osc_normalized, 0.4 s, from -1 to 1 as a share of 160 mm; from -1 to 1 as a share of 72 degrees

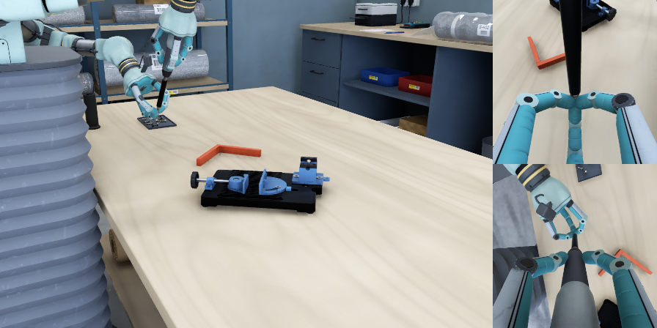R 453 87 256, -13 40 -91, 70 -61 -37, 22, tips 0 -19 146, 17 10 146, -16 9 146. L 433 151 107, 23 -71 -67, -74 -58 35, 0, tips 0 8 133, 8 -4 133, -6 -3 132. Base. Camera 49 -1140 438, 43 84 -34, 89 -46 -1

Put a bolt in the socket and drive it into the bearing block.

[0.002, 0.010, -0.007, 0.000, 0.007, -0.015, 0.89, 0.000, 0.000, 0.000, 0.000, 0.000, 0.000, 0.000, 0.000, 0.000, 0.000, 0.000, 0.000, 0.000, 0.000, 0.000, 1.00, 0.000, 0.000, 0.000, 0.000, 0.000, 0.000, 0.000, 0.000, 0.000, 0.000, 0.000, 0.000]
